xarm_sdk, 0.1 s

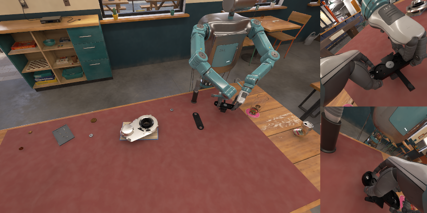R 452 -187 63, 0 -1 -100, -81 58 0, 27, tips 16 18 124, 16 75 125, 6 45 63. L 513 -104 62, -15 -21 -97, -81 58 0, 27, tips 15 -18 124, 15 -75 125, 6 -45 63. Base. Camera 1108 -850 850, -67 20 -71, 28 96 1
right.set_servo_cartesian([451.7, -187.4, 62.6, -179.8, -0.3, -125.7])
right.set_gripper_position(239)
right.move_thumb(15.6, 18.0, 124.1)
right.move_index(15.7, 75.1, 125.4)
right.move_middle(6.1, 44.8, 62.9)
left.set_servo_cartesian([512.7, -104.5, 62.1, -180.0, -14.8, -125.5])
left.set_gripper_position(236)
left.move_thumb(14.5, -18.4, 124.4)
left.move_index(14.8, -75.3, 125.2)
left.move_middle(6.3, -44.8, 62.9)
base.move(0.0, 0.0, 0.0)

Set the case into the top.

right.set_servo_cartesian([451.7, -187.4, 64.6, -179.8, -0.3, -125.6])
right.set_gripper_position(102)
right.move_thumb(16.5, 35.8, 121.1)
right.move_index(17.4, 58.0, 122.1)
right.move_middle(6.1, 44.9, 62.8)
left.set_servo_cartesian([512.7, -104.5, 65.1, -180.0, -14.8, -125.4])
left.set_gripper_position(104)
left.move_thumb(17.2, -39.0, 120.3)
left.move_index(17.3, -56.6, 121.6)
left.move_middle(6.3, -44.8, 62.8)
base.move(0.0, 0.1, 0.0)
